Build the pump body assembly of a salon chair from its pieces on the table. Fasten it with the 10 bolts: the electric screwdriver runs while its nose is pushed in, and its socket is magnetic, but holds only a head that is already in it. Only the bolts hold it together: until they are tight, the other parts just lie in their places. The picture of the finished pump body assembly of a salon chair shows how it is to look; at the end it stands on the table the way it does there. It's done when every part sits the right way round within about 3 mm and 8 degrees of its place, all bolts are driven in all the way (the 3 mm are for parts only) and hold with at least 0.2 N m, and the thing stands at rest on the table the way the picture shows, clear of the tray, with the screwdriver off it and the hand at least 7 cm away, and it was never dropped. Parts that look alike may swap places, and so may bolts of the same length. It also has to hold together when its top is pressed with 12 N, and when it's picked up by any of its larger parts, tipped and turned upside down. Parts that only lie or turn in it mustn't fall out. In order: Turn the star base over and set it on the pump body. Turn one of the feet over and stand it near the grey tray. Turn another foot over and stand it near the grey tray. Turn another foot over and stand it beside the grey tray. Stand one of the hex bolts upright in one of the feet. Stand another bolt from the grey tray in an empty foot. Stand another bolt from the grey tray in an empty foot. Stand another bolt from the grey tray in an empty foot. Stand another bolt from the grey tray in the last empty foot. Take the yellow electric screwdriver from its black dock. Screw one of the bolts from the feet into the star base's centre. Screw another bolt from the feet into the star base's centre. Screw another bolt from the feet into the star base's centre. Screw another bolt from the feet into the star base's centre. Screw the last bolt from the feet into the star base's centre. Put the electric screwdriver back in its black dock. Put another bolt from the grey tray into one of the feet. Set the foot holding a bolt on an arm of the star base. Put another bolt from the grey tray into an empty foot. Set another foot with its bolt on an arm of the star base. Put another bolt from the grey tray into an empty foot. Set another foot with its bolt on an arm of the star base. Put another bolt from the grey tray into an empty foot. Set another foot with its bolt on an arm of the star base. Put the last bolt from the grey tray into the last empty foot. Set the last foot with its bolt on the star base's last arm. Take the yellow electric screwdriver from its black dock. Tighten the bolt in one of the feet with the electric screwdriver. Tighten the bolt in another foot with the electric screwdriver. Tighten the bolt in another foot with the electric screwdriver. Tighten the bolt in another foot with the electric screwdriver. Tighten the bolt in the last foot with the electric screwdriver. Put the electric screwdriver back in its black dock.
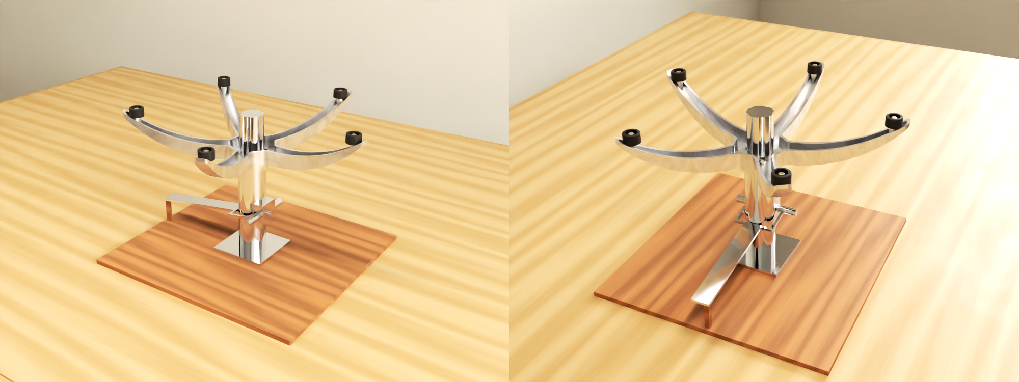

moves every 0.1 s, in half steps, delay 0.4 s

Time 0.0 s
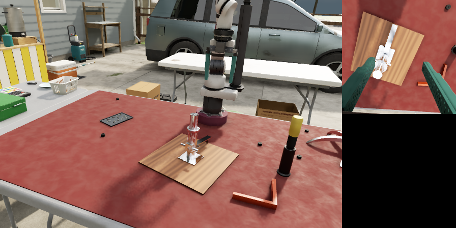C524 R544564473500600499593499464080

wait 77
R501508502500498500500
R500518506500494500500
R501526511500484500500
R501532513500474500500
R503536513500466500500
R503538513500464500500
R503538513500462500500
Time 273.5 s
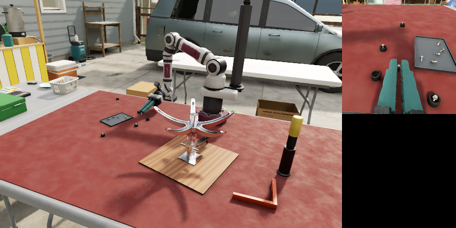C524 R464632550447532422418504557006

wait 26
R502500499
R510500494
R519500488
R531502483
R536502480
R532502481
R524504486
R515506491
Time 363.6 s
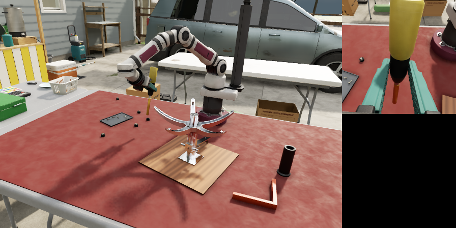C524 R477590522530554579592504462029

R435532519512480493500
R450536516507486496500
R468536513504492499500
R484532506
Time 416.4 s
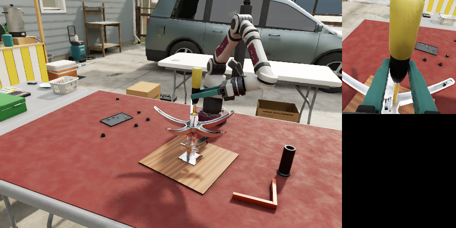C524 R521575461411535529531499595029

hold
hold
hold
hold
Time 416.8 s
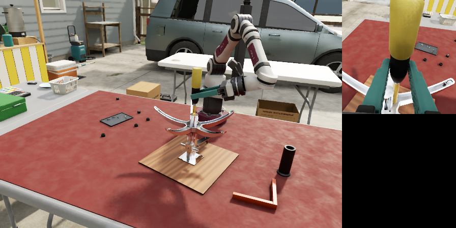C524 R521575461411535529531499595029

hold
hold
hold
hold
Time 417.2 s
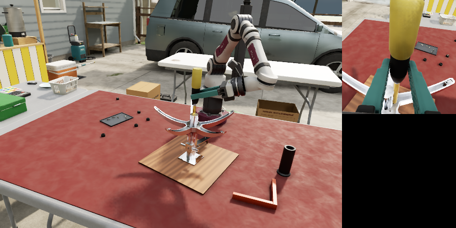C524 R521575461411535530531499595029

hold
hold
hold
hold
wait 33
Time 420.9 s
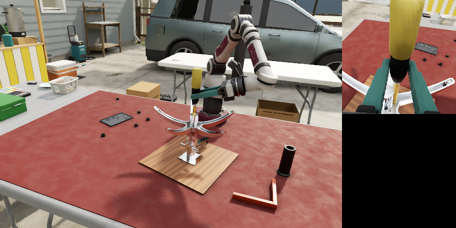C524 R521575461411535530531499595029

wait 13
R498500500
R498496500
R500494500
R500490502
R500488502
R500482502
R500476500
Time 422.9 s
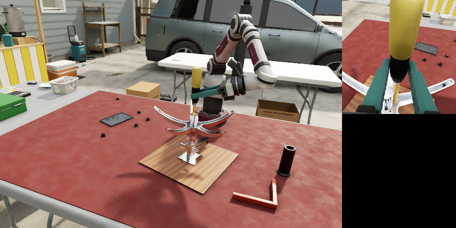C524 R521575461411535530531499595029

R500464500
R500448500
R500440502
R497446505
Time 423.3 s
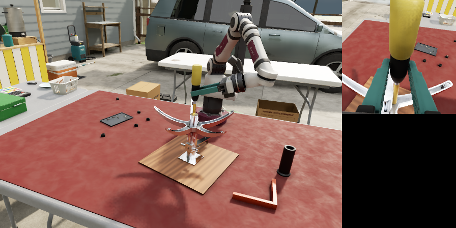C524 R521572461411535529531499595029

R490460514
R483476525
R473492541500504502500
R462510559500510500500
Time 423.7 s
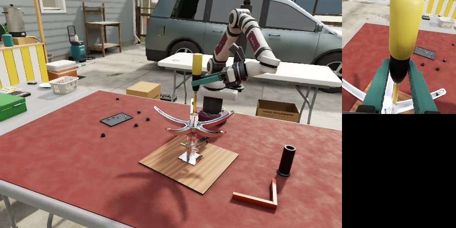C524 R521562461411536529531500595029

R454522575500516500500
R447530586502524500500
R443536593502532500500
R443538595500536500500
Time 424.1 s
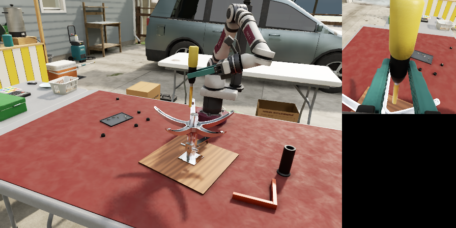C524 R516558468411535530532500595029

R443538593500538500500
R443540593500538500500
R445538593500538500500
R445538593500538500500
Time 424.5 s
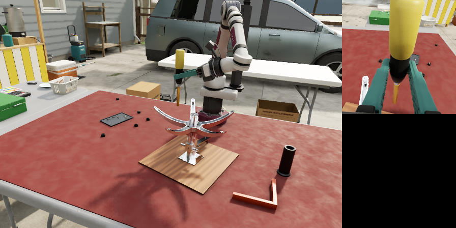C524 R506564483417535543546499589029

R445536593502538500500
R443536593502536500500
R444536591500536502500
R446536592500536502500
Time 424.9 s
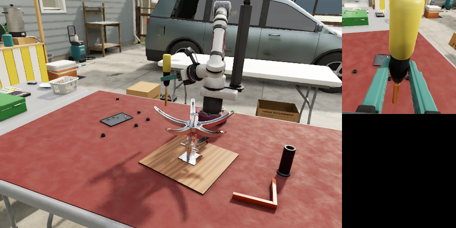C524 R494572502431535564568500574029

R446534592500536500500
R444534589500534500500
R444534589502534500500
R444534589501534502500
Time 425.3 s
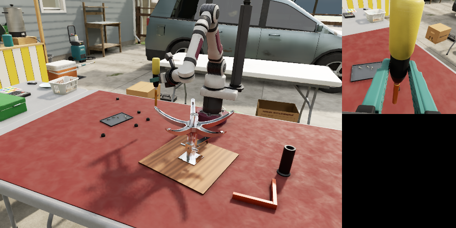C524 R481580524453535581587500550029

R444532589500534502500
R444534589500532502500
R446534583500526500500
R450536576502516500500
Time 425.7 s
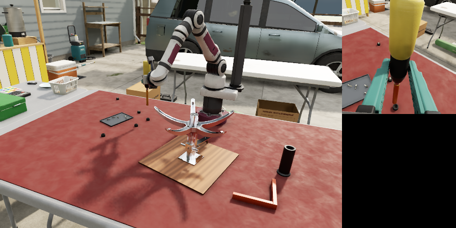C524 R471586541473535590596499530029

R457534563502508500500
R470536546500504502500
R481534528
R491532512
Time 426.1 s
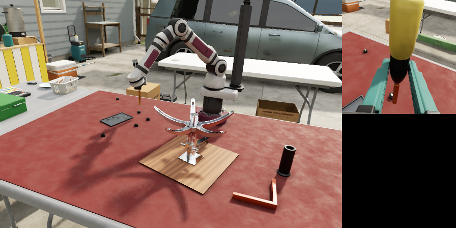C524 R458594561496535594600499505029

R495524503
hold
R500502500
hold
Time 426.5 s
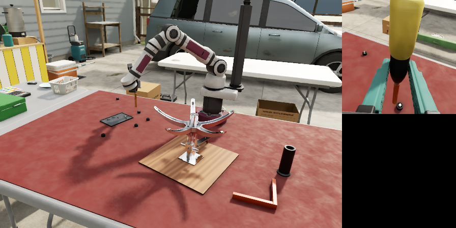C524 R453601570498535594600500502029

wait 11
R500500500502500499500
hold
hold
hold
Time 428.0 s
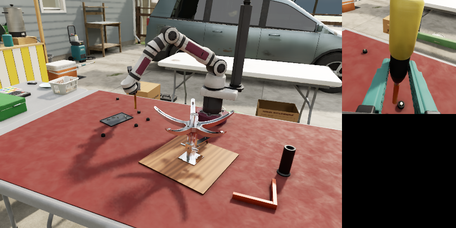C524 R452604570498535594600500502029

hold
hold
R500498500
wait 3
R508498500
R516498502
R520498501
R520502501
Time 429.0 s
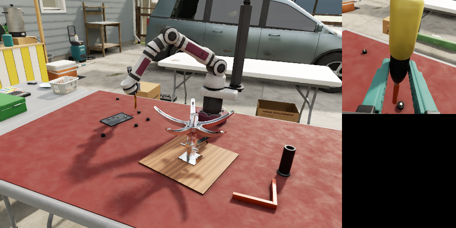C524 R452604570498534594600500502029

R515504500
R508508500
R502510500
R501508502
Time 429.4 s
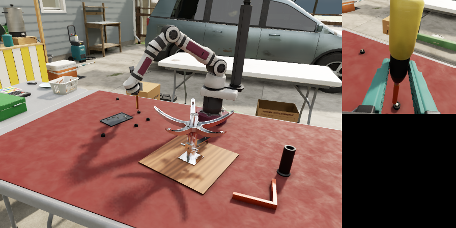C524 R456604570498534594600500502029

R500506502
R501506502
R500504502
R500504500
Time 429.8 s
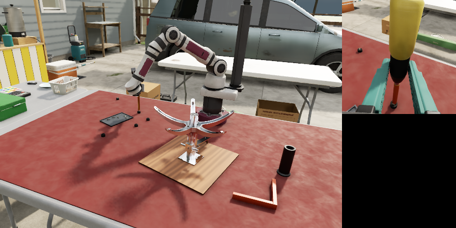C524 R457605570498534594600500502029

hold
R500506500500500500500
hold
R500506500
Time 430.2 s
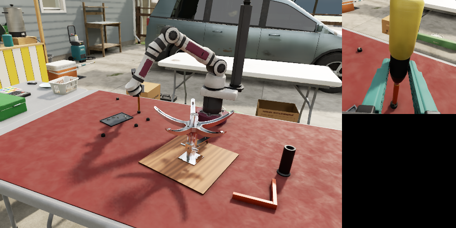C524 R457606571498534594600500502029

R502506500
R501508502
hold
R500504500
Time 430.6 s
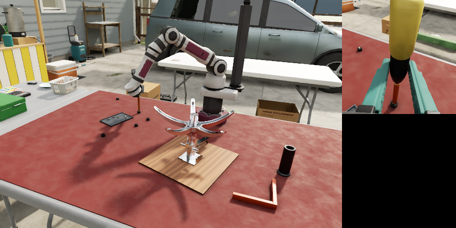C524 R457607571498534594600500502029

R500498500
R500490500
R500486500498504500500
R500486500498508500500
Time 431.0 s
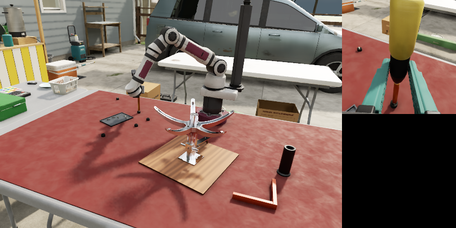C524 R457607571498534594600500502029

R502484500500518500500
R502484500502526500500
R498488501502532500500
R491492502502534500500
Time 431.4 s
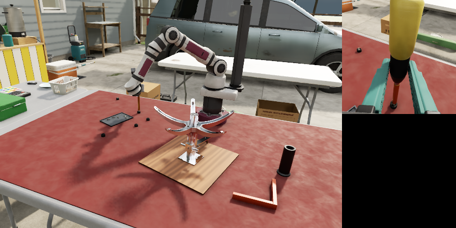C524 R457605571500535594600500500029

R487498503502532500500
R485500502500530500500
R487502503500524500500
R489502503500516500500
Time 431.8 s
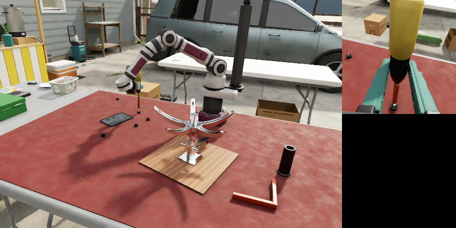C524 R457603571515535593599500484029

R493500504
R496500501
R498498500502500500500
hold
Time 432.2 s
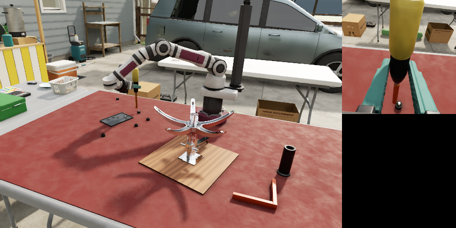C524 R455603571535535587593499463029

hold
R500500500
hold
hold
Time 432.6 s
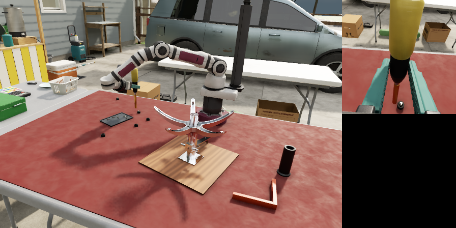C524 R453603572538534586591500459029

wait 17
R504500499
R511500497
R517500496
R520502495
R518506494
R511508497
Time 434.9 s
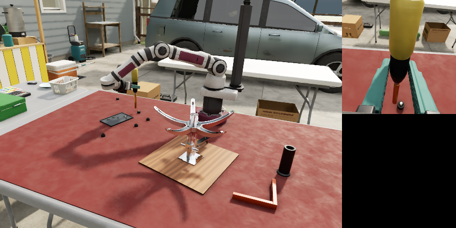C524 R454603572538534586591500459029

R504510501
R501508502
R501506502
R501506502
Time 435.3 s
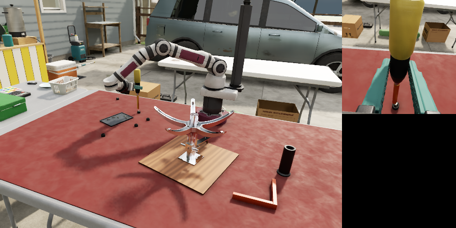C524 R457604571538534586592500460029

R502506500
R499504498
R497500495
R497500495
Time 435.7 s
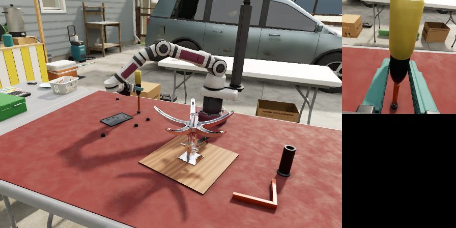C524 R458606571538534586591500460029

R499500496
hold
hold
hold
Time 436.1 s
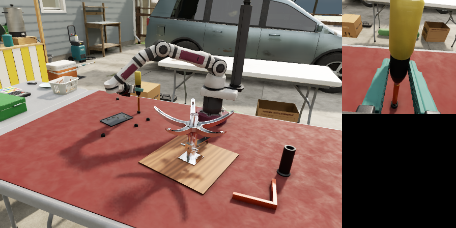C524 R458607571538534586591500459029

hold
R500500502
R501500502
R501502502
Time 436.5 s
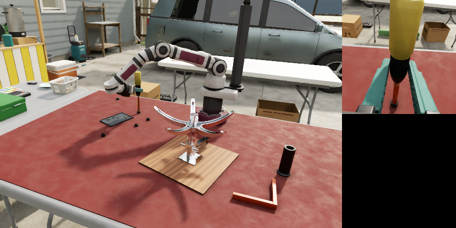C524 R458607570538534586591500459029

hold
R500504500
R500506500
R502506500
R502506500
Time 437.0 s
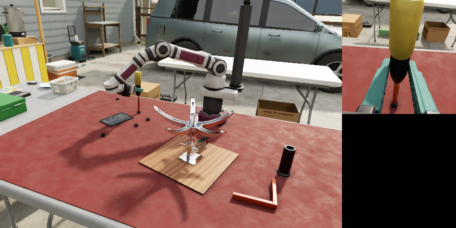C524 R458607571538534586591500460029

hold
R500500500
R500492500
R500488500498498500500
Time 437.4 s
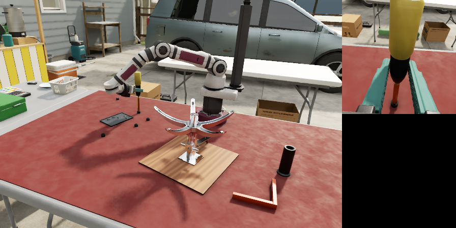C524 R458607571538534586591500460029

R500486502500494500500
R500484502500488500500
R500482502500480500500
R496484501500472498500
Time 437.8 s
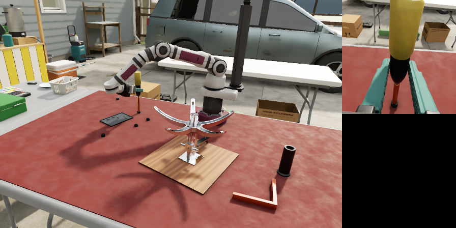C524 R458607571538534586592500460029

R488490497500468498500
R483496496500466500500
R481498495500466500500
R482500498500472500500
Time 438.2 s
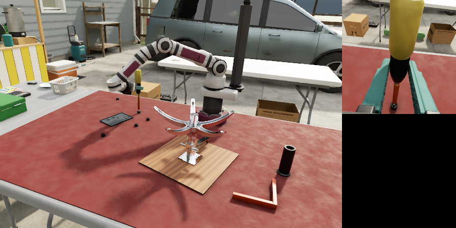C524 R458604571530535589595500468029

R484500496500480500500
R488500497500488500500
hold
hold
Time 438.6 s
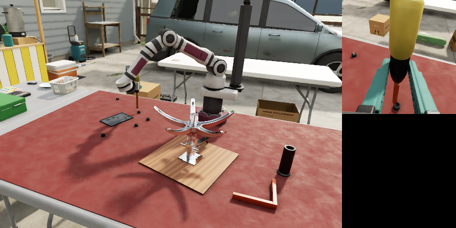C524 R455603570508534594600499491029

hold
hold
hold
hold
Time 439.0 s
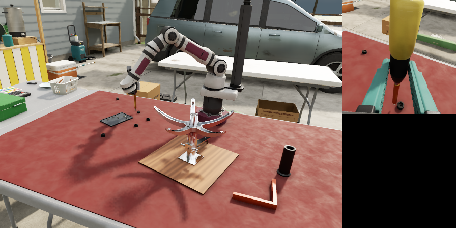C524 R452603570499534594600499502029

hold
hold
hold
hold
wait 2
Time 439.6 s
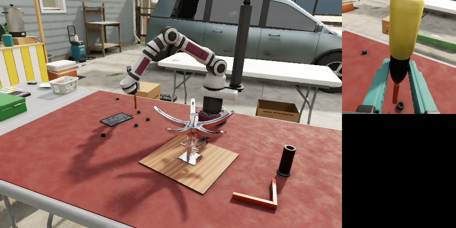C524 R452603570499534594600499501029

hold
hold
hold
hold
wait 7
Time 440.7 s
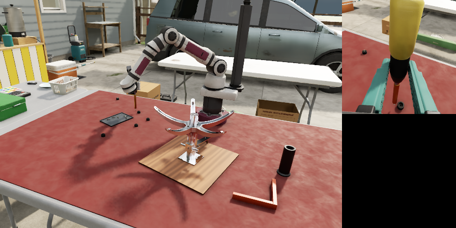C524 R452603570499534594600499501029

hold
hold
hold
hold
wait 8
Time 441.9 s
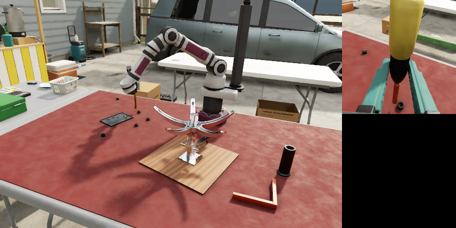C524 R452603570499534594600499501029

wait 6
R500496500
R500488498
R504478493
R514472479500502502500
R525470465499504504500
R542468449496512507500
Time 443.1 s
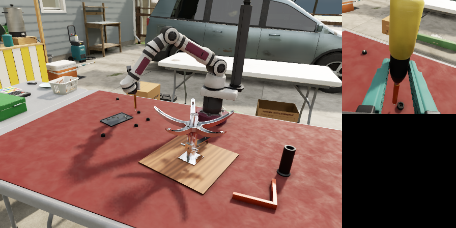C524 R452603570499534594600499501029

R554470440491520512500
R560472441488526515500
R561478447485530517500
R560482451485534517500
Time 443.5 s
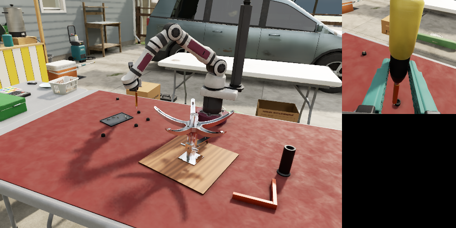C524 R455598566499535594600501501029

R557484455485536517500
R555486454488536515500
R553486452488536515500
R554488450486536513500
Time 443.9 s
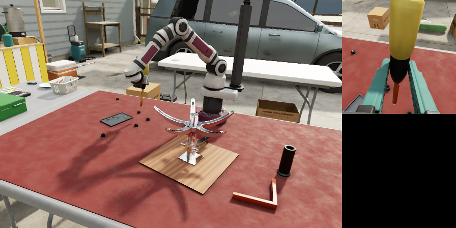C524 R468592553512545589598512481029

R553486445486536513500
R552486443487538511500
R550486440487538509500
R549486438488538507500
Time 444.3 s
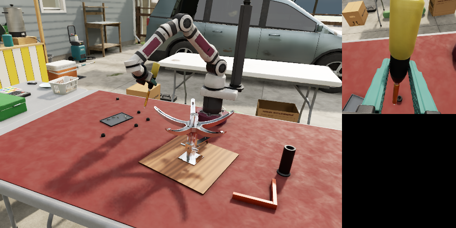C524 R479589544526555579588520457029

R547484438488538505500
R545482435489540503500
R542480430489540503500
R541478428489540501500
